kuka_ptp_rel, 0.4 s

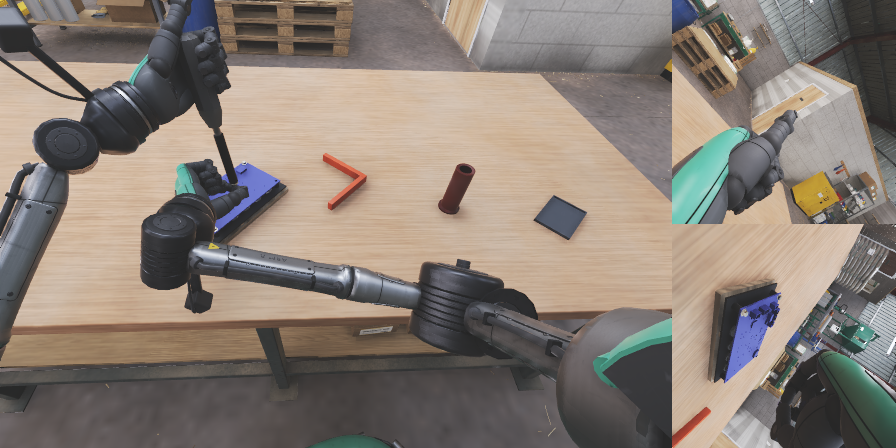R joints 49 7 -66 97 -28 -91 -18, 558 -6 151, 60 -75 -27, 72 66 -23, 0, tips 19 40 106, 19 54 107, 6 45 63, -10 43 56, -22 42 51. L joints 41 19 -29 101 79 -27 59, 575 -47 359, -3 -98 18, -100 3 -1, 0, tips 67 -95 80, 22 -39 74, 5 -34 69, -11 -32 67, -29 -43 74. Torso joints 230. Base. Head -18 42. Camera 140 -26 516, 61 -23 -76, -31 -95 4

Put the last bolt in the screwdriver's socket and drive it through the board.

R: PTP_REL {A1 -0.31, A2 0.26, A3 -0.11, A4 0.10, A5 -0.19, A6 0.18, A7 0.23}
R: SET_thumb({thumb_x -1.7, thumb_y 0.0, thumb_z -0.9})
L: GRIP(0.2)
